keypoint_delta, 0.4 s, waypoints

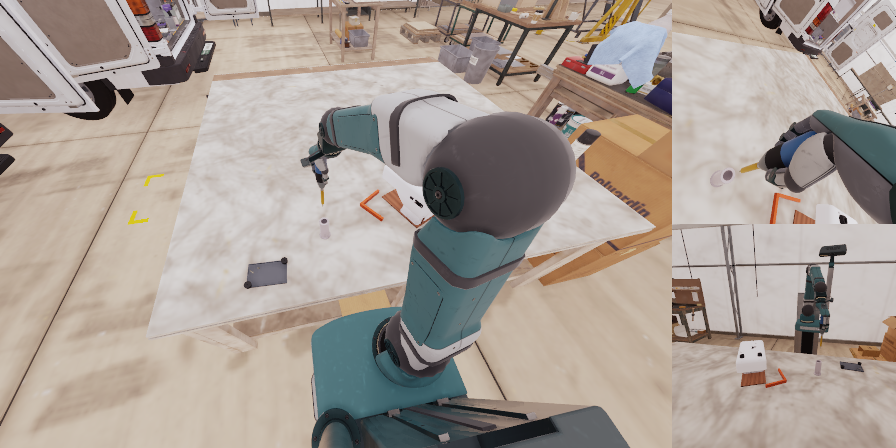R -43 473 535, 8 100 -3, -44 7 89, 27, tips 16 25 125, 24 69 125, 7 67 126. Base. Camera 800, 0 80 59, 100 0 0

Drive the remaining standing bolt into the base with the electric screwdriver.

R644439570484500505515498485t504530490i498483495m500487495 B500500500
